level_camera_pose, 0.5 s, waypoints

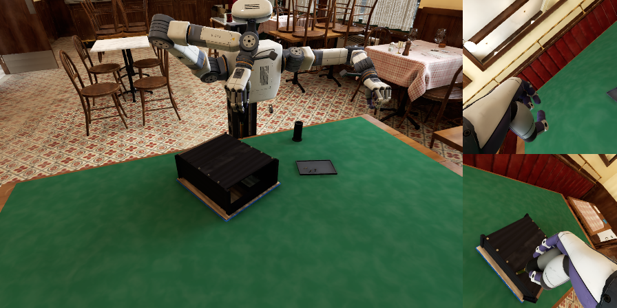R 23 408 925, 4 100 1, -49 3 -87, 25, tips 16 24 124, 24 62 125, 7 65 125, -11 44 56, -22 41 51. L 560 477 1010, 2 87 -50, -3 50 87, 6, tips 17 -32 106, 18 -62 108, 6 -43 74, -10 -40 66, -21 -39 60. Base. Camera 1441, -2 55 83, 100 4 0
R506602481504600501451503413025t500500500i500500500m500500500r500500500l500500500 L640619503502587450497550587006t500500500i500500500m500500500r500500500l500500500 B500500500

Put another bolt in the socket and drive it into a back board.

R506602481504600501451503413010t501524493i498491497m499487495l501500500 B500501500
